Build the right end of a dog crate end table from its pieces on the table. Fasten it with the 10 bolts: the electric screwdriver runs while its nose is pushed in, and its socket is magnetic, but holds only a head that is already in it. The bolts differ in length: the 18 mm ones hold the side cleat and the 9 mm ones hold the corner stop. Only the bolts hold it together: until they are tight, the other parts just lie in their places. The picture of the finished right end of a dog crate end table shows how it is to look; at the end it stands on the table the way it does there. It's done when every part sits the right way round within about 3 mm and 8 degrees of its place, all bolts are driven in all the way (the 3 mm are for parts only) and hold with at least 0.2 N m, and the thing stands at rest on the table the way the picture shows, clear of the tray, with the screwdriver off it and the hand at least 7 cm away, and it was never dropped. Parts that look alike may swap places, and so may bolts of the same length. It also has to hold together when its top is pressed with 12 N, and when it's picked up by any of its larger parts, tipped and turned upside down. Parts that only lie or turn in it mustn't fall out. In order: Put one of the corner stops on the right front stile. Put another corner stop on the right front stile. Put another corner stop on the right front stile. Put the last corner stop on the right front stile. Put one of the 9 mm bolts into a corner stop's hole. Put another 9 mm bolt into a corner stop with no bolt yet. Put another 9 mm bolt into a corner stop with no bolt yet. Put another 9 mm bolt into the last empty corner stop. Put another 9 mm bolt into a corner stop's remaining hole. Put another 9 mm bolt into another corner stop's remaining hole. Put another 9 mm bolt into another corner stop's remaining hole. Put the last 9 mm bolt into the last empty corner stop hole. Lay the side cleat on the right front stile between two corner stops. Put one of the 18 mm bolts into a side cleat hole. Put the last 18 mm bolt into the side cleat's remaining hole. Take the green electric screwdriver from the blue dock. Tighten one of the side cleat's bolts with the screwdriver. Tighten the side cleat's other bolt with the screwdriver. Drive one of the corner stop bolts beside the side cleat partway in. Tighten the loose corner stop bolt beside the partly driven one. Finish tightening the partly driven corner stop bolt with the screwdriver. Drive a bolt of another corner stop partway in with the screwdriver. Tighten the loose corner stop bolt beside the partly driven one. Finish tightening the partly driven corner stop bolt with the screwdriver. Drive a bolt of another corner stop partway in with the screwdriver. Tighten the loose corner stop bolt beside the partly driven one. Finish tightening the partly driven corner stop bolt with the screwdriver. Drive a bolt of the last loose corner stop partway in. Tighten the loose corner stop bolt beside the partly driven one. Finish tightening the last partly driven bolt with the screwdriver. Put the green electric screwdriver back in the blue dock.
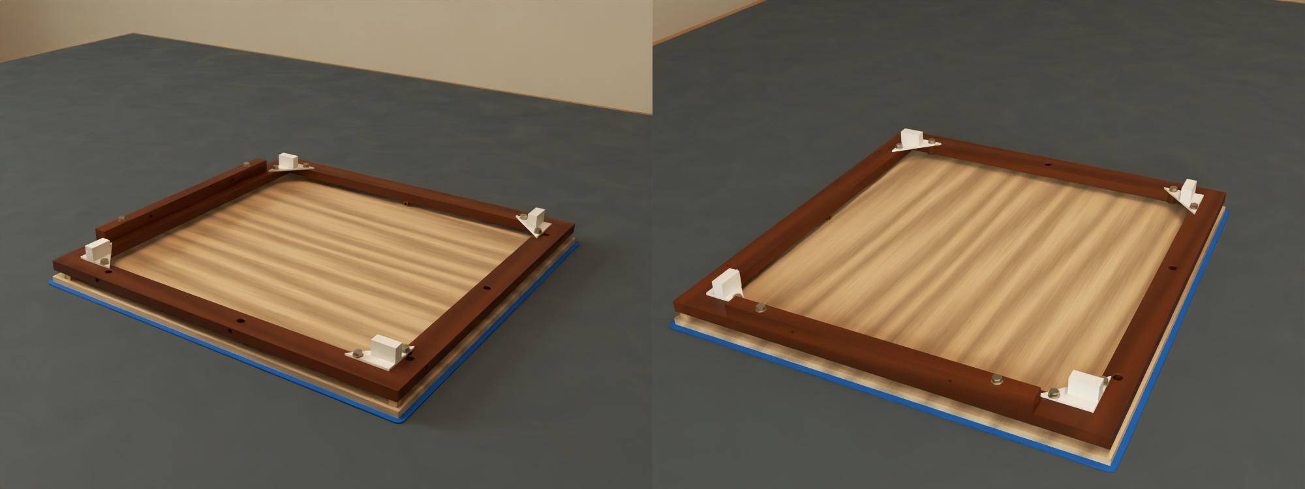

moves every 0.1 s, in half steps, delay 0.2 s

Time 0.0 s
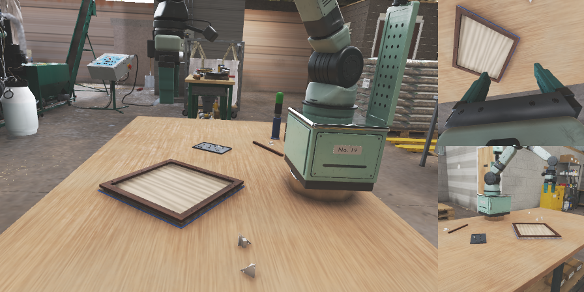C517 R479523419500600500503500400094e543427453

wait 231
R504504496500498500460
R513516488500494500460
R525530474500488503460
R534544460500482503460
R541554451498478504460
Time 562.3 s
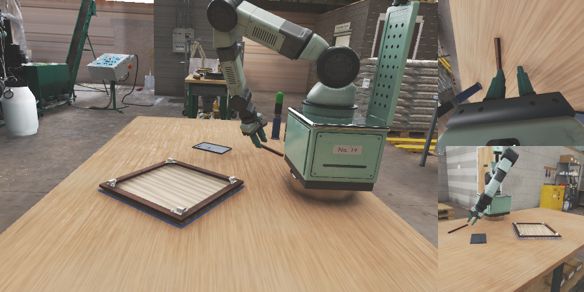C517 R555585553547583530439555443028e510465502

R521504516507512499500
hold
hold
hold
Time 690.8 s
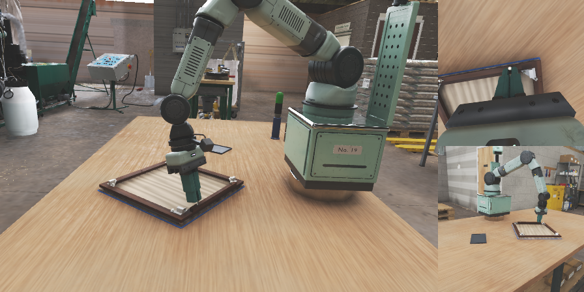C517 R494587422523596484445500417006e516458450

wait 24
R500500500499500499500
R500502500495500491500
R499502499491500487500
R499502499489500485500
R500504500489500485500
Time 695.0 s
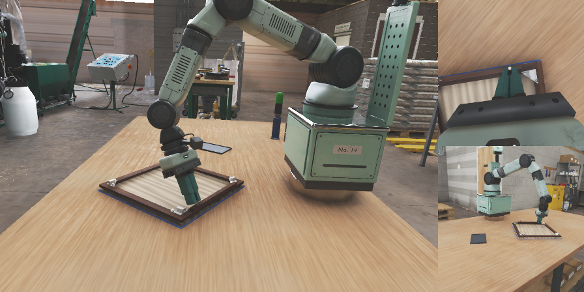C517 R494588422537590475445500417006e510465457

hold
hold
R500500500500500500514
R500500500500500500506
hold
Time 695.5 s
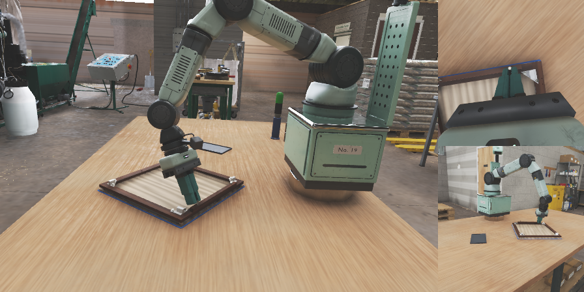C517 R494588422537590475445500417006e510465457

hold
hold
hold
hold
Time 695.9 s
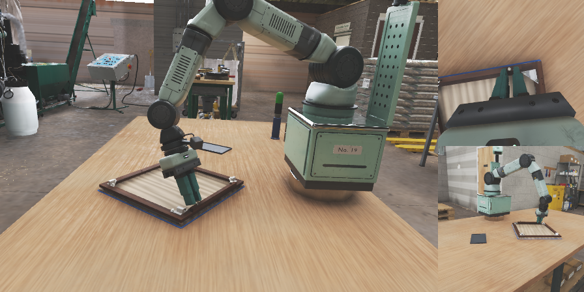C517 R494588422537590475445500417012e510465457

hold
R500498500
R500486500500500500504
R500472500
R499466499
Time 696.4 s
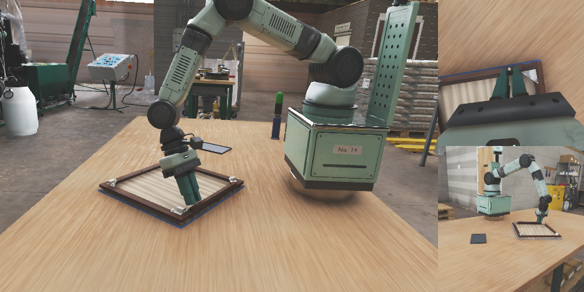C517 R494588422537590475445500417012e510465457

R500470500
R500484500500500500497
hold
R500500500
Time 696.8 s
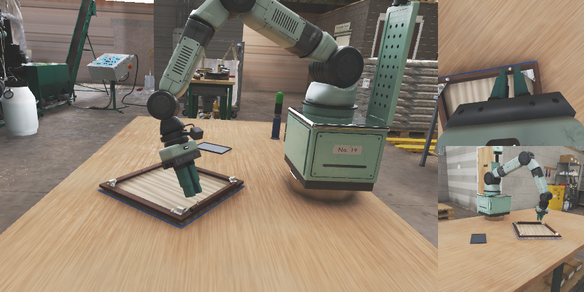C517 R494582422537590475445500417016e512460457

hold
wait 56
R501490501
R503472506
R508466526501498501540
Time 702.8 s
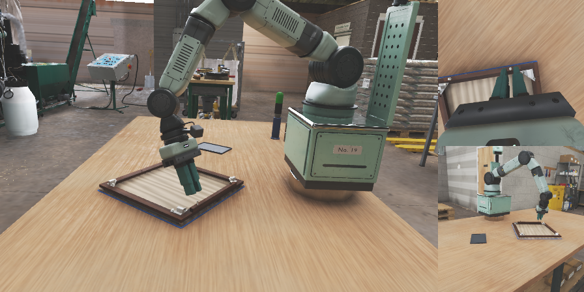C517 R494581422537590475445500417013e512460457

R514472556503494503540
R520476580503492506540
R524478593503492506534
R525478600504490504500
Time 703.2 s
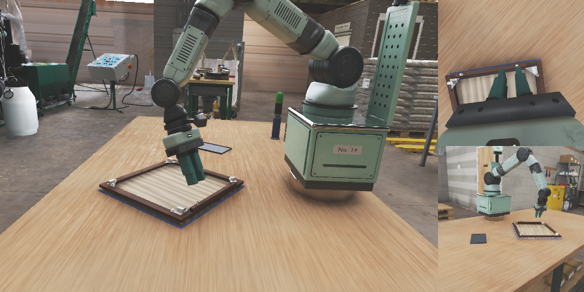C517 R495576426536590476446500416021e515453461

R526476601504490504500
R526476599504490504500
R528478594504490504500
R531480594503488506500
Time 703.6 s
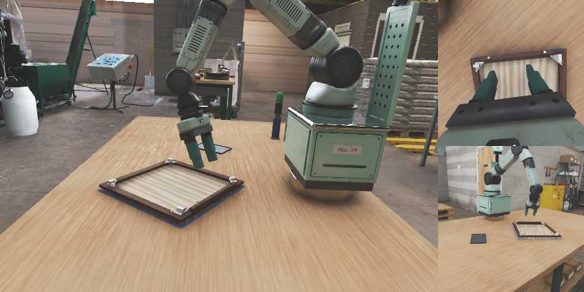C517 R501570450533592481452499412063e519444471

R533482597503490506500
R535480602504490504500
R533478597504490504500
R538478596503490506500
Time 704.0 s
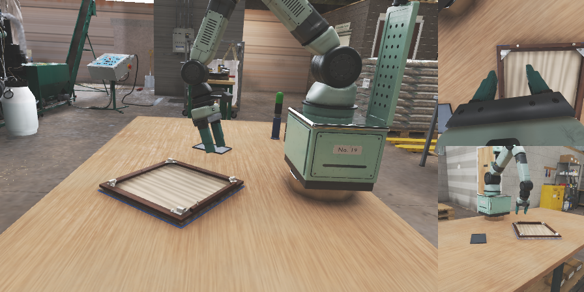C517 R508566471530594485459499409063e525437481

R542480595503490506500
R545480595503490506500
R546478591503490506500
R548478589504490504500
